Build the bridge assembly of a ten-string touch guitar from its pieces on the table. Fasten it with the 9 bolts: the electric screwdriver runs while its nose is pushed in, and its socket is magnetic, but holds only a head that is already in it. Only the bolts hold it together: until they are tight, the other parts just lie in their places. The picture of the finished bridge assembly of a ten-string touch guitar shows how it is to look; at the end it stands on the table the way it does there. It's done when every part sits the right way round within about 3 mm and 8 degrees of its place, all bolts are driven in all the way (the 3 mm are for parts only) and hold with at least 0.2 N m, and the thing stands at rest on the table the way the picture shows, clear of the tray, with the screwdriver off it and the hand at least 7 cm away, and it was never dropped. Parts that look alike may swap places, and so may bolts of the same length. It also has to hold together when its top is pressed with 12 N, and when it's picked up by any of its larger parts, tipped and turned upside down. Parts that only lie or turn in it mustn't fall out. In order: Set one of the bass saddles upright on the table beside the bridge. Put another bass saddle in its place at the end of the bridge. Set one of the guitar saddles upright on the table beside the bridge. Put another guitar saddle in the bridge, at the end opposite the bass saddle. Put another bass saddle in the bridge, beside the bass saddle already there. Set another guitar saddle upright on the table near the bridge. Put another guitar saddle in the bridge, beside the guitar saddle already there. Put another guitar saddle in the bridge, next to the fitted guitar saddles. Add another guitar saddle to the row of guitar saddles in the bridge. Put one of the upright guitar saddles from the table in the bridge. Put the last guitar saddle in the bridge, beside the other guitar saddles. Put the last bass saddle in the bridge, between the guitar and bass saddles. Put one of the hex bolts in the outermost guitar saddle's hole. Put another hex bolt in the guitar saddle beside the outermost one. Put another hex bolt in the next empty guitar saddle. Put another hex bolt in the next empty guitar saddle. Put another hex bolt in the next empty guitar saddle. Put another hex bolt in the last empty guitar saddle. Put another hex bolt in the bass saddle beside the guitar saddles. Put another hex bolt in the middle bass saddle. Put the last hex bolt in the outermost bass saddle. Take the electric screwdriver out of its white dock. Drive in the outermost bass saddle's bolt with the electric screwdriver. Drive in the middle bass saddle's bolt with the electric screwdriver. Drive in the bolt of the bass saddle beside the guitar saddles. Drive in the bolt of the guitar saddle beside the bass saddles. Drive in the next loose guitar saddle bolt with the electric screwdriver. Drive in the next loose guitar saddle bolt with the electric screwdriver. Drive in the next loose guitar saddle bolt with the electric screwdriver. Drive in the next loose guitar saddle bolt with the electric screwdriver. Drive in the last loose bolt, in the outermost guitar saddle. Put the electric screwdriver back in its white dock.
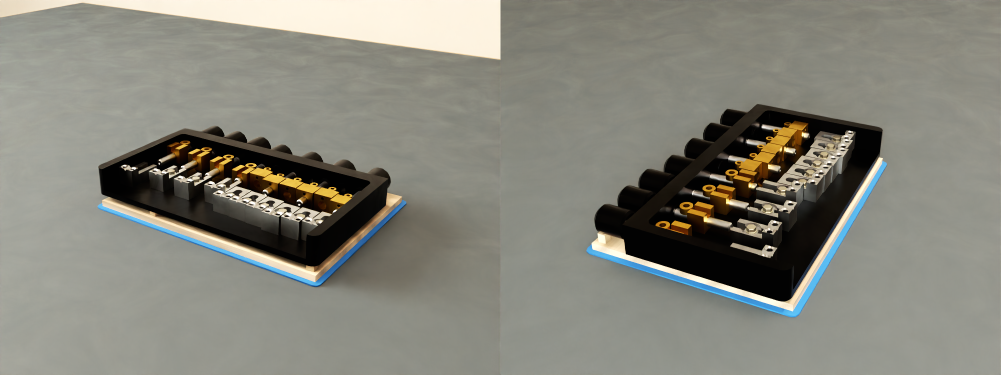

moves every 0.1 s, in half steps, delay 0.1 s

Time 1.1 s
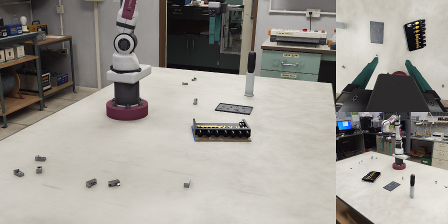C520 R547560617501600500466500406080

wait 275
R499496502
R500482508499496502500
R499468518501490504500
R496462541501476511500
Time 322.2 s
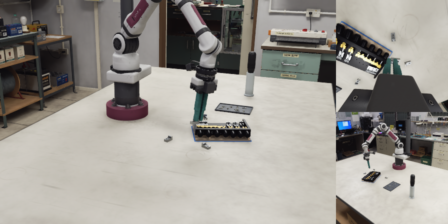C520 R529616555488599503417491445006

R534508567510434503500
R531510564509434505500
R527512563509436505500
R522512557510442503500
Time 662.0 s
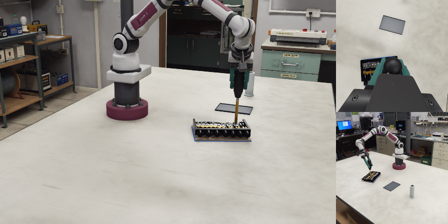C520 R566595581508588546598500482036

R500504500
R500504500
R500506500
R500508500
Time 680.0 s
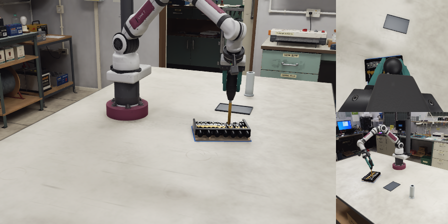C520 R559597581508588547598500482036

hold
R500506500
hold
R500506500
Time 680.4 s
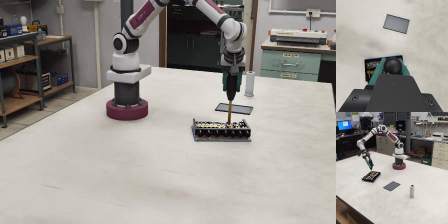C520 R560597581508588547598501482036

hold
hold
hold
hold
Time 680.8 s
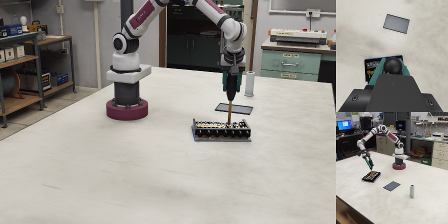C520 R560597581508588547598501482036

R500506500
hold
R500506500
hold
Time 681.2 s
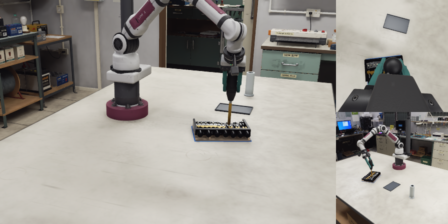C520 R560597581508588547598501482036

R500506500
hold
R498506499
hold
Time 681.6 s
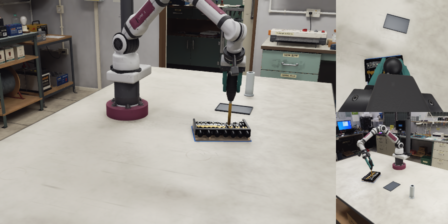C520 R560598581508588547598501482036

R500506500
hold
R500506500
hold
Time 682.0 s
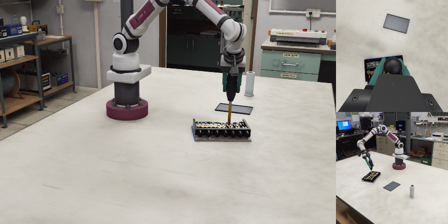C520 R560598581508588547598500482036

hold
R500508500
hold
hold
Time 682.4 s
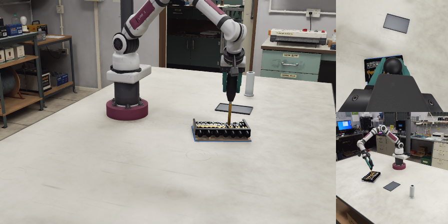C520 R560598581508588547598500482036

hold
hold
hold
hold
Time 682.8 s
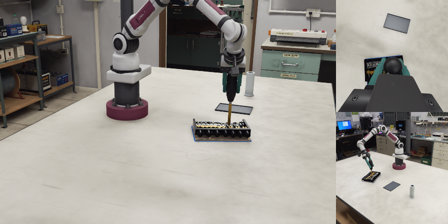C520 R560598581508588547599501483036

hold
hold
hold
hold
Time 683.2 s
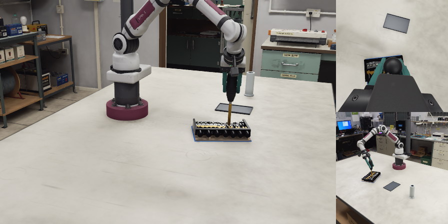C520 R560598581508588547598500482036

hold
hold
hold
hold
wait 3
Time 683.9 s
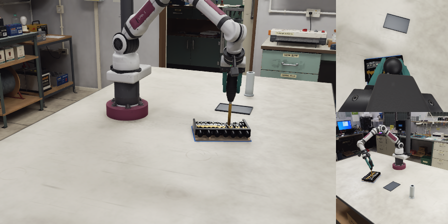C520 R560598581508588547598500482036

hold
hold
hold
hold
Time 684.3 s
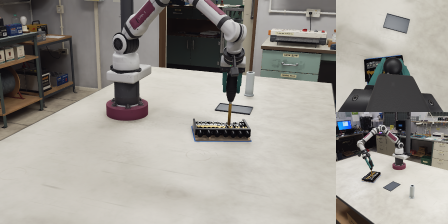C520 R560598581508588547598500482036

hold
hold
hold
hold
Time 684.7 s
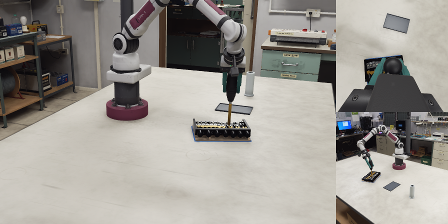C520 R560598581508588547598500482036

hold
hold
hold
hold
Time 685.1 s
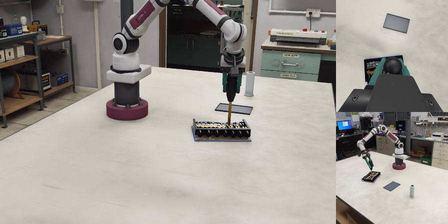C520 R560598581508588547598500482036

hold
hold
hold
R500498500
R500488500
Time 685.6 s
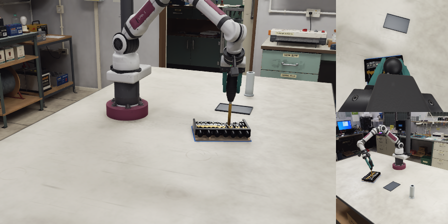C520 R560598581508588547598500482036

R500482500500500500500
R501478498
R497482497
R490490499
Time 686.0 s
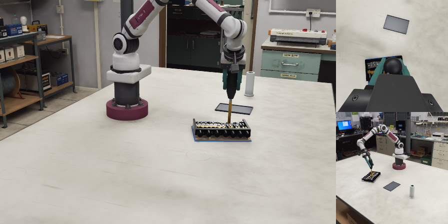C520 R560595581508588547598501482036

R481498501
R477500501498498499500
R477500501
R481500501
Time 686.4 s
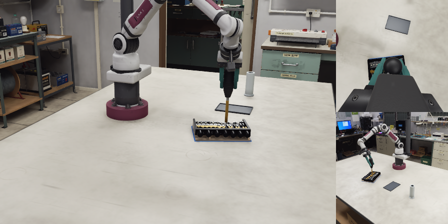C520 R556594581508588547598500483036

R488498498
hold
R498498499
hold
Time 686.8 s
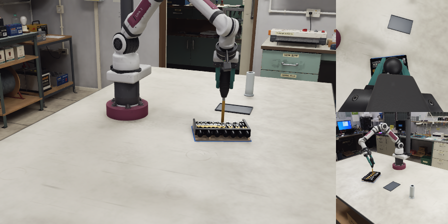C520 R553594581508588546599500483036

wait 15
R499498502
hold
hold
hold
hold
hold
hold
hold
hold
hold
R500500500
R500504500
